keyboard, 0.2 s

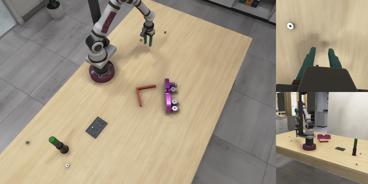R 70 1091 1025, 1 100 -1, 80 -1 -60, 31. Camera 1158, 0 87 50, 100 0 0

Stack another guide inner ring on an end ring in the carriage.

> a20 f6 w40 q7
